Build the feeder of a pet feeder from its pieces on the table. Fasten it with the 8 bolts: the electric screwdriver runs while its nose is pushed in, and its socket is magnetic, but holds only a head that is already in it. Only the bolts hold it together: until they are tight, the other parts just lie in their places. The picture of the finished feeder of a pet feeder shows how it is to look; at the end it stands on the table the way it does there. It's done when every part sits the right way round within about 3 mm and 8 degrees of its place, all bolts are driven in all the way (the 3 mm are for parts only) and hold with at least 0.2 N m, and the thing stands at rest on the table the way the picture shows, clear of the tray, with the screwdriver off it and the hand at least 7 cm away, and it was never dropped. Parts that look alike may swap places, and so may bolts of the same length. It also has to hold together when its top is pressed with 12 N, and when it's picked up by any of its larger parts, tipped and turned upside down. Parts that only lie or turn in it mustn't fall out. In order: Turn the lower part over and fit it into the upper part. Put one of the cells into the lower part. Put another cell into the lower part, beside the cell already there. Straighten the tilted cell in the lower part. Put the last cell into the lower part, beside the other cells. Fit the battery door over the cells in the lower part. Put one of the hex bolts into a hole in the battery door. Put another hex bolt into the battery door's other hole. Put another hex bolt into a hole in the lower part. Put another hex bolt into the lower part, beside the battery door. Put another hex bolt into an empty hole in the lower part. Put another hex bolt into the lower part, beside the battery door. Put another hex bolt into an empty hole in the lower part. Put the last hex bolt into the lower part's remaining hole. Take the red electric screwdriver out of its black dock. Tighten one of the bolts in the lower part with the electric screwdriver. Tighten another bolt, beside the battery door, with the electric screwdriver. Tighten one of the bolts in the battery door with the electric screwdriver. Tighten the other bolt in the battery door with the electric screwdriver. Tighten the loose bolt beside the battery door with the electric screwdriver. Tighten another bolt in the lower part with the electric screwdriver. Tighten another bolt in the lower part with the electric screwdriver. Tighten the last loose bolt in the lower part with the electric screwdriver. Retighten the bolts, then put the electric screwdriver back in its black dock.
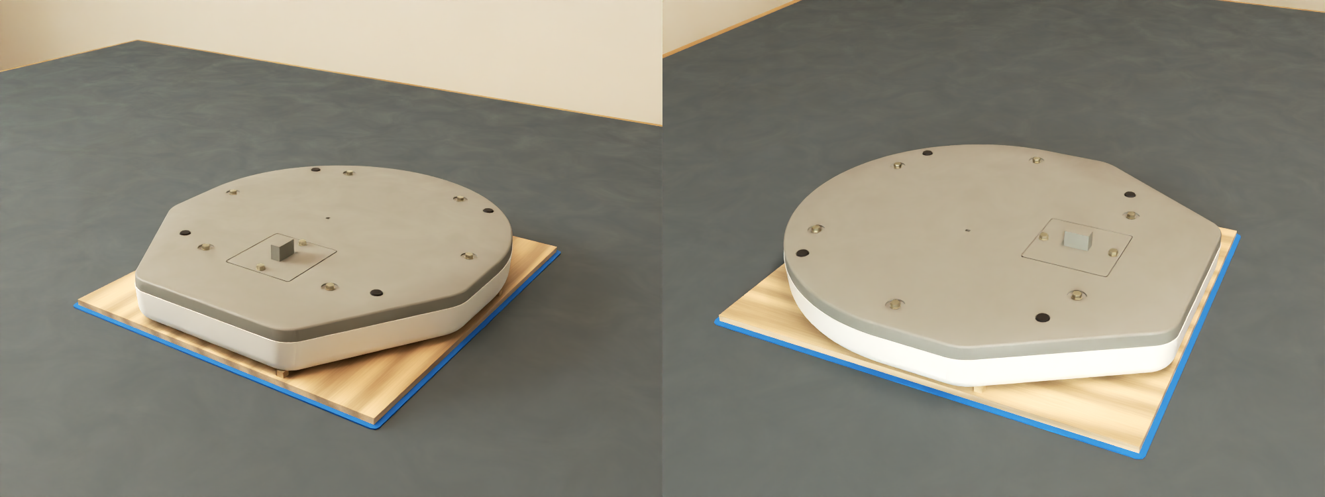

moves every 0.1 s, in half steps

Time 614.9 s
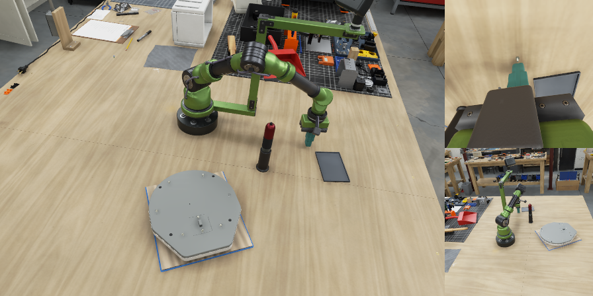C545 R595722483500600500600500499000e530623472

R499500508
R501500507
R499500508
R498500507
R499500508
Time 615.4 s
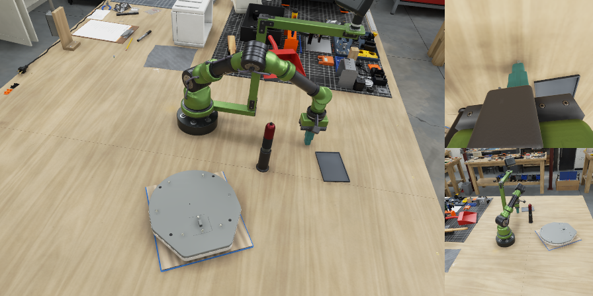C545 R595722485500600500600500499000e530623473

R501500507
R501498504
R500494503500500500517
R498492501
R496492501500500500526
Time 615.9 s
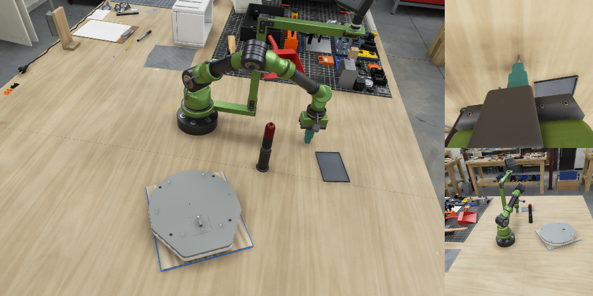C545 R595721486500600500600500499000e530622473

R496494501
R497498500
R497500500
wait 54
R500500500500500500497
R500502500500502500507
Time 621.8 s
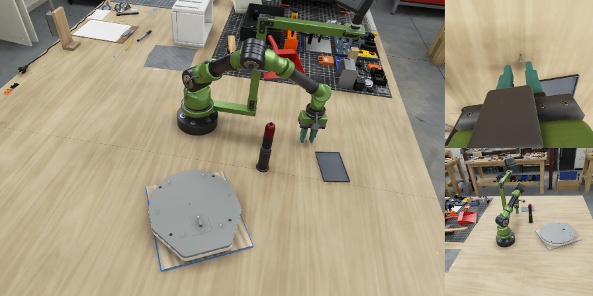C545 R594720486500600500600500499026e529622473

R503504500500506500504
R504510502498510501500
R504514502498512501504
R503514503500510500500
R503512503502506499504
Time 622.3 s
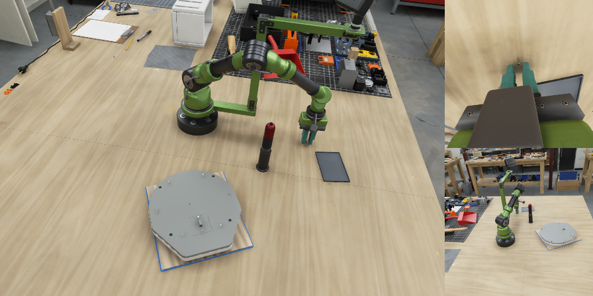C545 R595723487500600499600500491017e531623474

R501510502500504500500
R502506499
hold
hold
R500500500500500500495
